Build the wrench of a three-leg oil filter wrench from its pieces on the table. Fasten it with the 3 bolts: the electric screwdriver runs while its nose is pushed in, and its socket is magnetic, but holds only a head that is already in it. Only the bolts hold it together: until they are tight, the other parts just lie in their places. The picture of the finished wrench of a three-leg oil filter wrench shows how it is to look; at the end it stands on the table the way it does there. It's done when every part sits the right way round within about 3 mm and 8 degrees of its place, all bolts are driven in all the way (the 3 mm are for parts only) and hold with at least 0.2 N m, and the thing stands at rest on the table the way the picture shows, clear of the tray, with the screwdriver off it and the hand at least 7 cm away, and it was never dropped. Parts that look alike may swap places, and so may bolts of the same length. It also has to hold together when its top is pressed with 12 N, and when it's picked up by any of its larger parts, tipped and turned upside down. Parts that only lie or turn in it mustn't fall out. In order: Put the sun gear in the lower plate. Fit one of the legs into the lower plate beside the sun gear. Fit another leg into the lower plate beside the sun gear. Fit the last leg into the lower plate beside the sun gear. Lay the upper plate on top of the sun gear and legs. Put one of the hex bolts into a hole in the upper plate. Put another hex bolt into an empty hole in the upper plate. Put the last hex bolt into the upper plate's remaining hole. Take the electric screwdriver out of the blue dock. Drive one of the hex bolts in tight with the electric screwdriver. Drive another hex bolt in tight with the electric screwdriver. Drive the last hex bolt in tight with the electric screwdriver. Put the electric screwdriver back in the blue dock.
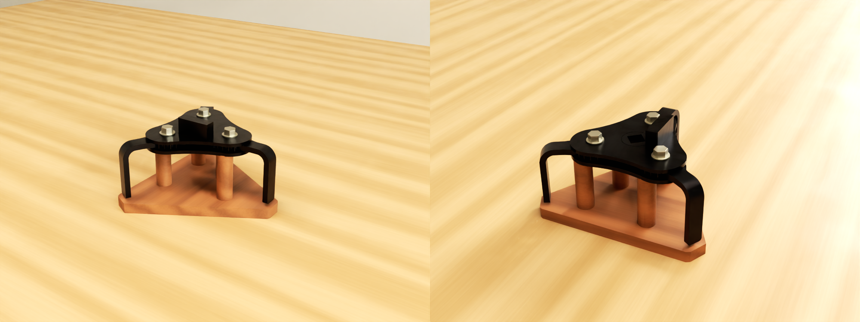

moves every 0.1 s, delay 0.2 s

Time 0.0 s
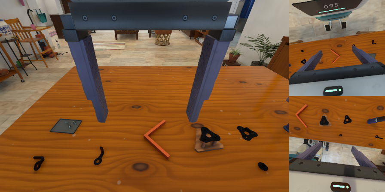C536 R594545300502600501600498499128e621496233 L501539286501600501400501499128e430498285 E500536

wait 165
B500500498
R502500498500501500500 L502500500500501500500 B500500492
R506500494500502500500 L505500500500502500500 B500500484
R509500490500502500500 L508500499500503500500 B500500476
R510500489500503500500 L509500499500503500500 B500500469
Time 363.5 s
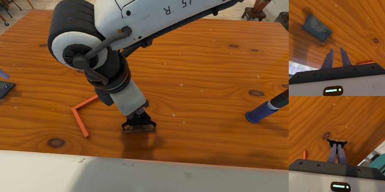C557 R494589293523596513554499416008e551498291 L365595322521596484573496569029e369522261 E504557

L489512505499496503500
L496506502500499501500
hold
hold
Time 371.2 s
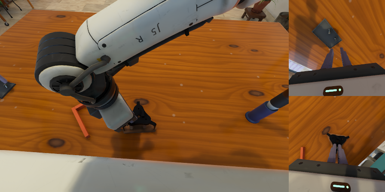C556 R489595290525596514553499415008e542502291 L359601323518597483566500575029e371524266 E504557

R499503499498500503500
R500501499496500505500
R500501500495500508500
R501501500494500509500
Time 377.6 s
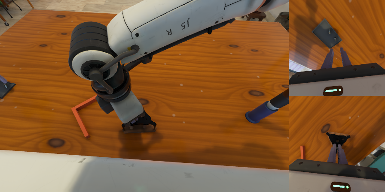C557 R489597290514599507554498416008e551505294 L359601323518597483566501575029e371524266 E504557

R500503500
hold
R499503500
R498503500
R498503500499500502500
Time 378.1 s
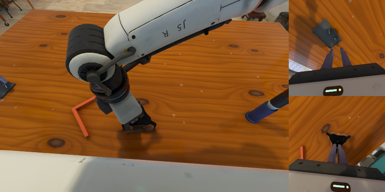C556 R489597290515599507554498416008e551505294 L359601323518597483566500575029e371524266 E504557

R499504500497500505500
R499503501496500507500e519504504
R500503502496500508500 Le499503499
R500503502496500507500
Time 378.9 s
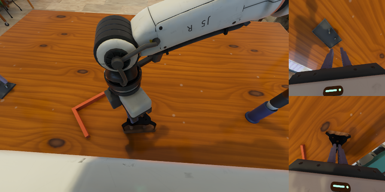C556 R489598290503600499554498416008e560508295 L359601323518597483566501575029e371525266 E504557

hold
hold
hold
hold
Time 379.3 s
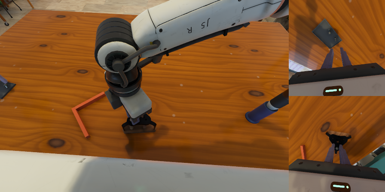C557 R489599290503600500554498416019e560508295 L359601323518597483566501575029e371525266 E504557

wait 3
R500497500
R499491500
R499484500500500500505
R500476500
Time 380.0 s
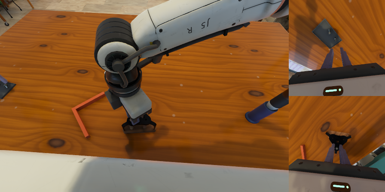C557 R489598290503600500554498416019e560507295 L359601323518597483566501575029e371525266 E504557

R500475500
R500480500
R500487500
R500494500
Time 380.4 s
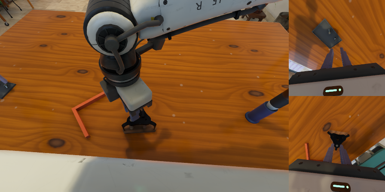C556 R489588290503600500554498416024e562503293 L359601323518597483566500575029e371525266 E504557

hold
hold
hold
hold
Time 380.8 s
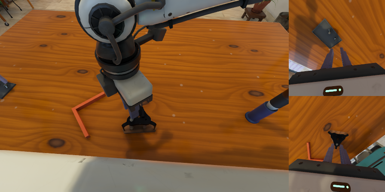C557 R489585290503600500554498416024e562502293 L359601323518597483566501575029e371525266 E504557

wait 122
L500500500500500500483
hold
hold
hold
L499502501
L496507504500501500500
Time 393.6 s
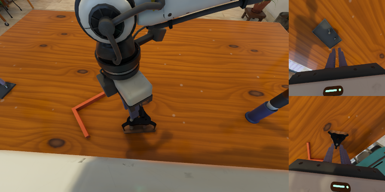C557 R489585290503600500554498416024e562502293 L359601323518597483566501575012e371525266 E504557

L492512508500502500500
L489514510500503500500
L489515510500503500500
L494514505
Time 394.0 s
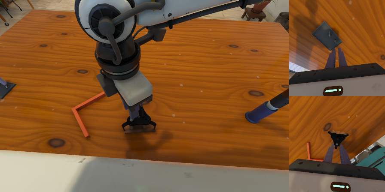C557 R489585290503600500554498416024e562502293 L356605326518597483568500573012e375528272 E504557

L499511500
L501508499
L501506499
hold
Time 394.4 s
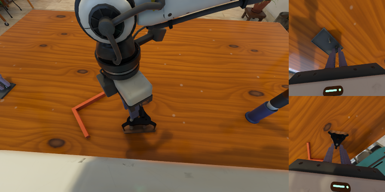C556 R489585290503600500554498416024e562502293 L354610327518597482569500572012e377531275 E504557

hold
L500501500500500500488
hold
hold
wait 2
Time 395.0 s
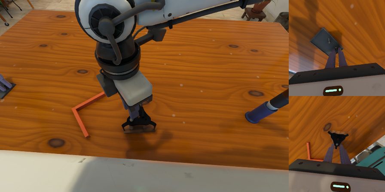C556 R489585290503600500554498416024e562502293 L354611327518597482569500572012e376531275 E504557

hold
hold
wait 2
L500497500
L500491500
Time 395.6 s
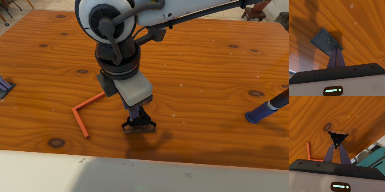C556 R489585290503600500554498416024e562502293 L354611327518597482569500572004e376531275 E504557

L500483500
L501477499
L501479499
L500484500
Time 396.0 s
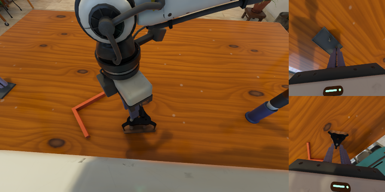C557 R489585290503600500554498416024e562502293 L355605327518597482569500572004e375528274 E504557

L500491500
hold
hold
L500500500
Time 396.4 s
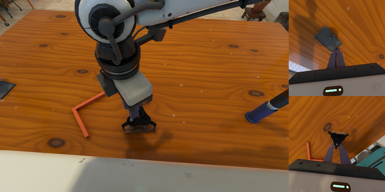C557 R489585290503600500554498416024e562502293 L355600327518597482569500572004e375526273 E504557

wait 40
R500499501 L502496500500502500500
R501498504 L506488500502505498500
R502496507500500501500 L515481500504511496500
R503494509500501502500 L529479500507521493500
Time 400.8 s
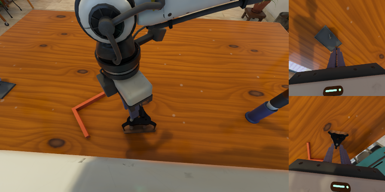C557 R489585290503600500554498416024e562502293 L355599327518597482571500570004e375525272 E504557

R505491511501503502500e510495498 L540481500509529491500
R506489514501504503500 L545485499511532490500
R506487516501505505500 L548489499512533489500
R506486518502506506500 L550492499513532490500
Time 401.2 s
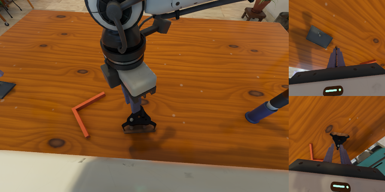C557 R491582295500600501551500414024e567502292 L368591327522597487590485541004e370523263 E504557

R506485518502507506500 L551492499513532491500
R505485518502508507500 L551492500514532491500
R505485518502509508500 L552493501514532492500
R506484518502509509500 L553494501515531492500e499499497
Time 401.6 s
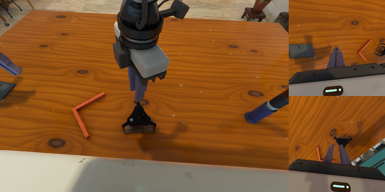C556 R493576303491600503543507410024e576501290 L390587327530595493595470488004e367524258 E504557

R506484518501509510500 L553495500516531493500
R504484518501510510500 L552495499517530494500
R503485519500510511500 L553496498516528494500
R503485519500510512500 L552495499516527495500
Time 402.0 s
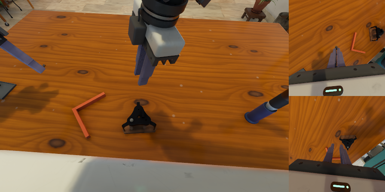C556 R496569311478597507528514405024e586502288 L412585328537593499574470439004e367525257 E504557

R503487519500511512500 L553495501516526496500e505495510
R502489519499511512500e517505492 L553494502515524496500
R500492519499511512500 L553494501515523496500
R497498518499509511500 L553495500514521497500
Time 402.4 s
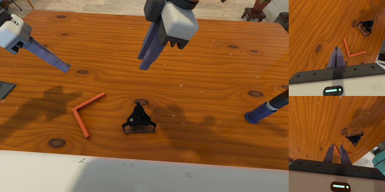C556 R497563319462592512509517402024e595505284 L436583329544590505540486410004e369523262 E504557

R494505515499507508500 L553495500513519498500
R494509510500504504500 L553495501512516498500e516491523
R494511504500501502500 L553494501511513498500
R494511502 L550492501509511499500
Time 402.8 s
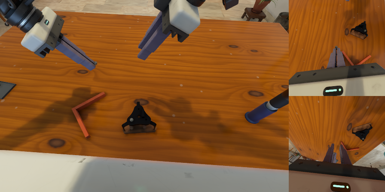C557 R495562327451586516494515401024e598509284 L460581330549587509510505401004e375520272 E504557

R494511503 L544493499506508499500
R494510503 L533495499
R495509502 L522497499501501499500
R496507502 L510498500
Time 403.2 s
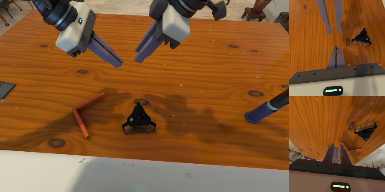C557 R492567328450585516494515401024e596511286 L481578330551585511495516401004e384517282 E504557

R497504501
R498502500
hold
hold
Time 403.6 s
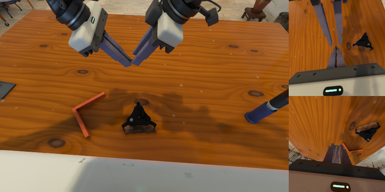C557 R491570329450585516494515401024e595512287 L485577330552585512495517402004e386516283 E504557

hold
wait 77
R499500501500500500497
R497503501500500499507
R496506501
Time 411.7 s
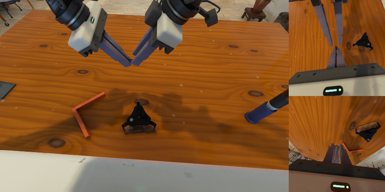C556 R491570329450585516494515401024e595512287 L485577330552585512495517402004e386516283 E504557

R496507501
R496505501
R498503501
hold
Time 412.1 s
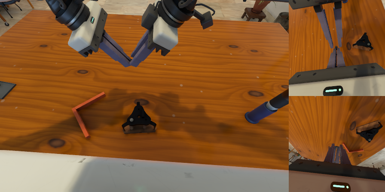C557 R489572329451586516494515401021e593513289 L485577330552585512495517402004e386516283 E504557

hold
R500500500499500500479
hold
hold
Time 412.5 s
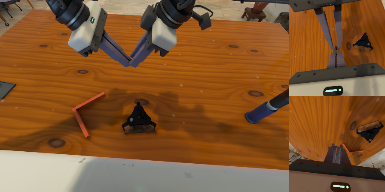C556 R489573329451586515494514401021e592513289 L485577330552585512495517402004e386516283 E504557

hold
hold
hold
hold
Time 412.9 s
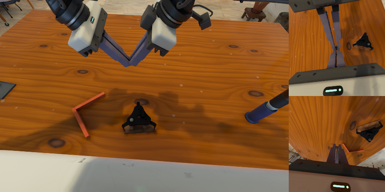C557 R489573329451586515494514401010e592513289 L485577330552585512495517402004e386516283 E504557

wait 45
L500500500500500500515
L500500500500500500511
hold
hold
hold
L500500500
hold
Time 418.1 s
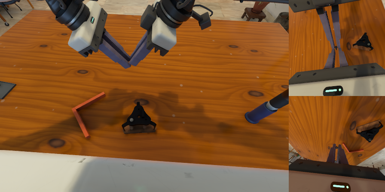C557 R489573329451586515494514401010e592513289 L485577330552585512495517402015e386516283 E504557

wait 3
L498497500
L494489498
R501497499 L489480497e493492490
R505491498 L485476497
R509486496501499500500 L478476498501501501500
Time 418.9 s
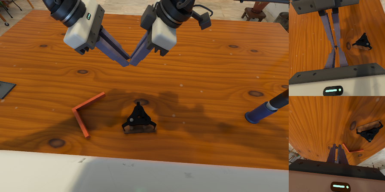C557 R489572329451586515494514401010e593513289 L482572329552585512495517402015e384514281 E504557

R511483491502496498500 L465482500502502503500
R513482484503490495500 L455489502503503505505
R515482476505480491500 L450496504504505506500
R515485470507472489500 L449501505504506507500e485505479
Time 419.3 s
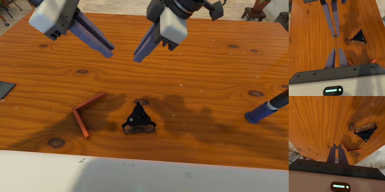C556 R494565325453587515502518402010e597510286 L467564329549586513492520402015e377515273 E504557

R512491471507469488500e498491498 L447504506504506507500
R508496475506468488500 L447505506504505507500
R505501478505468489500 L448508506504505508500
R503504481504467491500 L449510506504506508503
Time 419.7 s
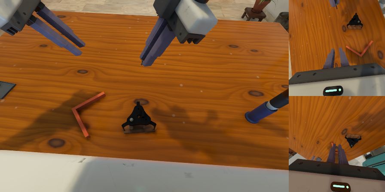C556 R499561313464593505548524416010e596506285 L444565332542590515481525405020e371518263 E504557

R500507484503467492500 L449509507504506508500
R497509487503467492500e480501510 L449510507504506508500
R496512490502467493500 L450511507504506508500
R495515493501466494500 L450511507504506508500
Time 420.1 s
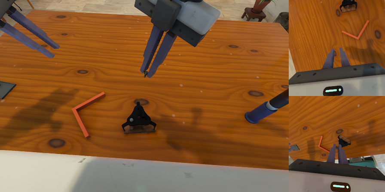C557 R499563305476597495586519452010e589507288 L421569335533593518469528409023e367522256 E504557

R492519496500466495500 L450511506504506509500
R490522499499467496500 L450511505503506509503
R488526502498467497500 L449512505503506508500
R487529505497467498500e466517511 L448513505503506508500e497501492
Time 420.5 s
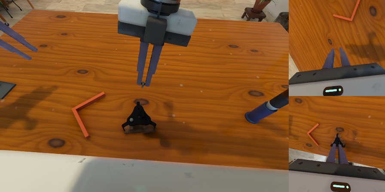C556 R496571302489598486599511501010e578513294 L399573337523595520457529414023e365525252 E504557

R485533507497468499500 L448513505503506509500
R486532507497473499500 L450512506503506509500
R491525504498483500500 L450514505502507509500
R496515502499492500500 L449514506502507509500
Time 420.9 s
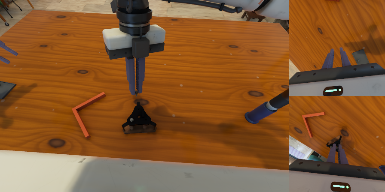C556 R490585305501597477588510546010e562522298 L376579340514596523446526420026e364527250 E504557

R499507501500497500500 L450515506502506509500
R500503501 L451517507502506509500
R500502500500499501500 L451519506502507509500
L453521505502507509500
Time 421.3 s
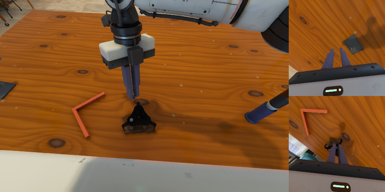C557 R489590305503597477585510552010e560524299 L354586342504597524435521427026e365528251 E504557

R499500500500500500500 L457524503502506508500
L465525500502505507500
L480522498501503505500
L492515498501501503500
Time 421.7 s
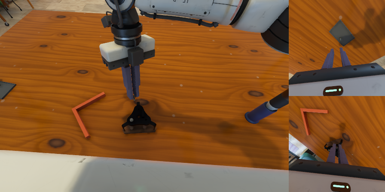C557 R489590305502597476584511553010e560525299 L335596343495596526426514434026e365529254 E504557

L498507499
L500502499500500501500
hold
hold
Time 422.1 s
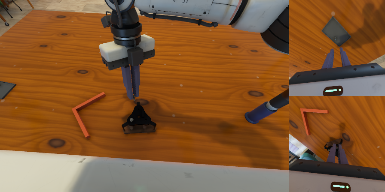C556 R489590305502597476584511553010e560525299 L333600342493596527425512435026e365530253 E504557

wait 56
R500500499
R503503495
R506507491
R508509489501500501500
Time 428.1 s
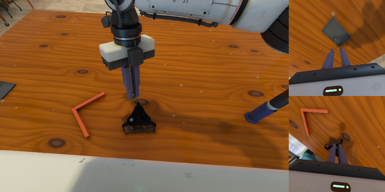C557 R490590304502597477584511553010e561525299 L333600342493596527425512435026e365530253 E504557

R507510489
R505509492
R503508496
R501506498
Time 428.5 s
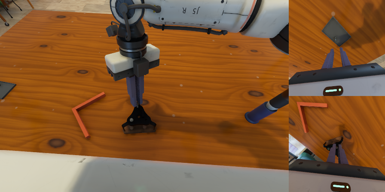C556 R492595300501597478584511553010e565527299 L333600342493596527425512435026e365530253 E504557

R500505499
R500504500
R500503501
R500503502
